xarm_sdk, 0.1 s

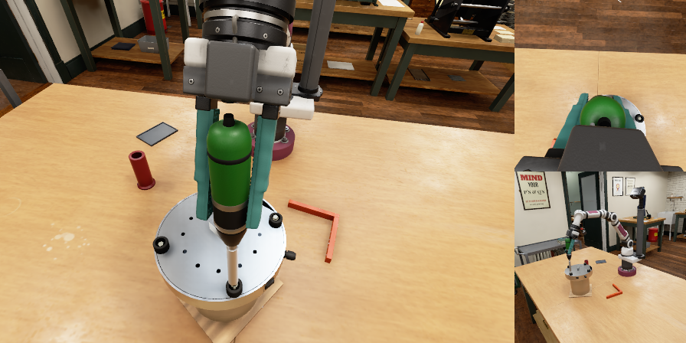R 565 -4 357, 45 -1 -89, -6 -100 -2, 35. Camera 715 33 552, -72 -6 -69, -13 99 5
arm.set_servo_cartesian([565.0, -4.1, 357.0, -179.0, -26.5, -3.7])
arm.set_gripper_position(370)

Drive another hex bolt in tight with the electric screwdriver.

arm.set_servo_cartesian([560.9, -5.0, 350.9, -179.1, -27.0, -3.6])
arm.set_gripper_position(264)
